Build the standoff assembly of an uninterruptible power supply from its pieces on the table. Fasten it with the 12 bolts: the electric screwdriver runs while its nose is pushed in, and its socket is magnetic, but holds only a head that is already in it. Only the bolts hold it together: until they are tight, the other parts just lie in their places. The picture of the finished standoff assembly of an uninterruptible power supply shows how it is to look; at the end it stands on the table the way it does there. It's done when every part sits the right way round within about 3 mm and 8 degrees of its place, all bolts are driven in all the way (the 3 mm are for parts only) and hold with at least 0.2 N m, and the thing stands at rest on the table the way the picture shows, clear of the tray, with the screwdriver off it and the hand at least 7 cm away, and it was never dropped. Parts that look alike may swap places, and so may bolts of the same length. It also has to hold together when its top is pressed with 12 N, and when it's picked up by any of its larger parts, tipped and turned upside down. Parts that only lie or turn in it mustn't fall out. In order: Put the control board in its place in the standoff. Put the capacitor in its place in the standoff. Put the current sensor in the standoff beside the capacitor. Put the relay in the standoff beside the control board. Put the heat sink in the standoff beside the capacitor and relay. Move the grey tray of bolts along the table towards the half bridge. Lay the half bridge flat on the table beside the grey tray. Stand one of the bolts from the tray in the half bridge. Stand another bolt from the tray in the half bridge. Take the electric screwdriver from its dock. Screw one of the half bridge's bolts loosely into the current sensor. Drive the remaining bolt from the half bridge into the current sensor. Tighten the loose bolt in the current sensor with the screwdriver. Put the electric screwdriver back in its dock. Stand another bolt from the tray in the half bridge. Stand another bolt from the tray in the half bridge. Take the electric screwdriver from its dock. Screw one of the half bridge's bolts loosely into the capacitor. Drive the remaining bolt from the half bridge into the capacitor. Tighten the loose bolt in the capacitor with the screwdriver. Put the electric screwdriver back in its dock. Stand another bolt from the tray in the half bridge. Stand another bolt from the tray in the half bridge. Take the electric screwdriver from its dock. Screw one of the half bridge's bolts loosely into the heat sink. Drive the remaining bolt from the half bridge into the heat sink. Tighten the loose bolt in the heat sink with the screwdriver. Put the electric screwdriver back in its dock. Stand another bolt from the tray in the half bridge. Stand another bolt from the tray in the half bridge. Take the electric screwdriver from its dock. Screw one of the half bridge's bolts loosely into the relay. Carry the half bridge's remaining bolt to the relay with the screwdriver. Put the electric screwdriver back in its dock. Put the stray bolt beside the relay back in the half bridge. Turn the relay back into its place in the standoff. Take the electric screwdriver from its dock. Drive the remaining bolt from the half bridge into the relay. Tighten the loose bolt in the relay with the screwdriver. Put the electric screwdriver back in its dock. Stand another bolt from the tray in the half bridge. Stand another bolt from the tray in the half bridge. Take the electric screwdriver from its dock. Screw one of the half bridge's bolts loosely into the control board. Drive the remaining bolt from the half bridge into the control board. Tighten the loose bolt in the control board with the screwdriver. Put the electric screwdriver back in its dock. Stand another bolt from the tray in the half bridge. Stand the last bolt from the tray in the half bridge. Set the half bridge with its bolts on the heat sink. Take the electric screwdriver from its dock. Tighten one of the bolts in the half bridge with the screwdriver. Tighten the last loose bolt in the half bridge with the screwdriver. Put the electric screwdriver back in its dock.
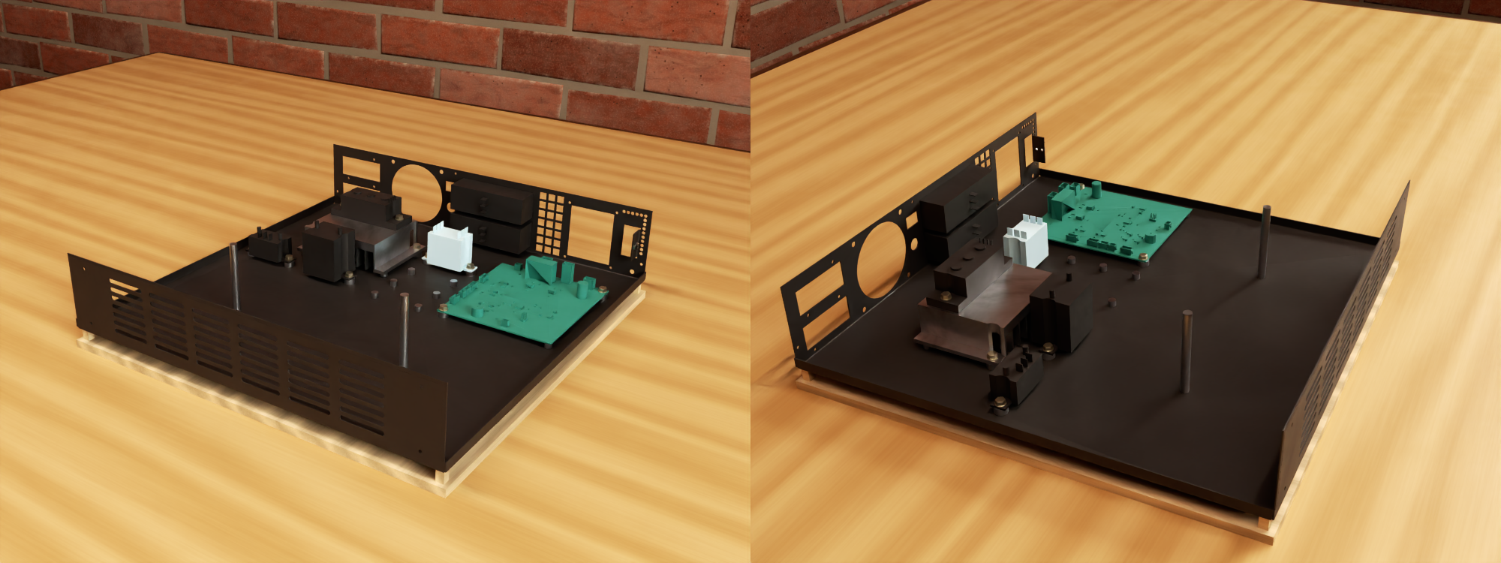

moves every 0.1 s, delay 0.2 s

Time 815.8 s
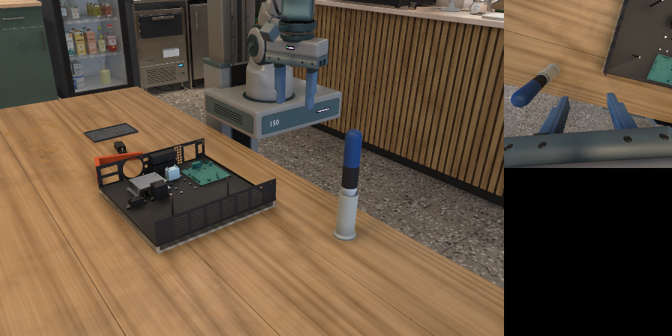C525 R524569466501600502417500556054e536483548

R547504472499494501500
R540504476499495500500
R529504483499496500500
R515502491
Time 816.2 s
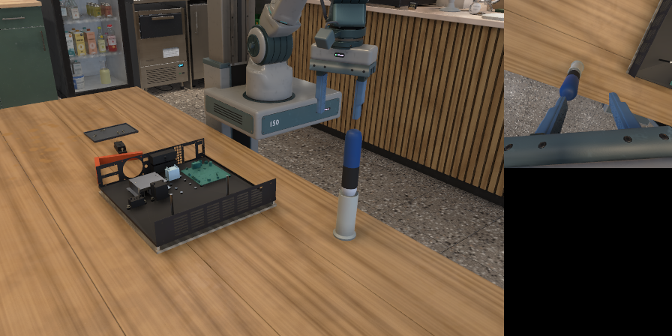C525 R544570454499600500412499548060e543490540

R506501496499499499505
hold
R499499500
R500499500500500500497
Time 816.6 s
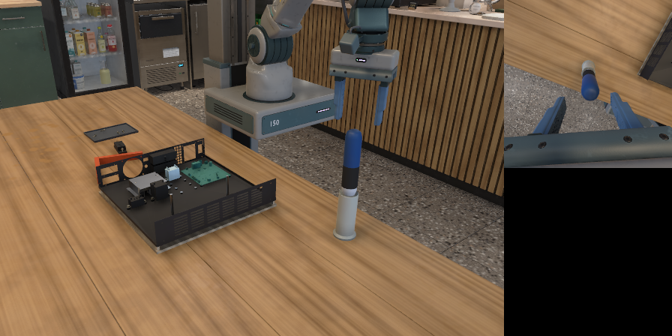C525 R550571451500600499411500546065e546495537

hold
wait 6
R500502500
R499507501
R499515501500500500495e506503499
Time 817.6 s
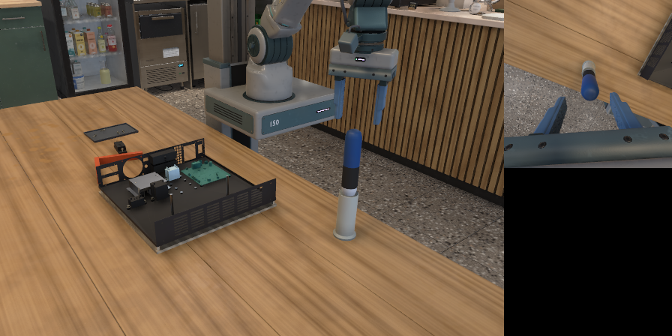C525 R550571451500600499411501546062e546494537

R499523501
R499530500500500501491
R499533501
R500533501500500500495
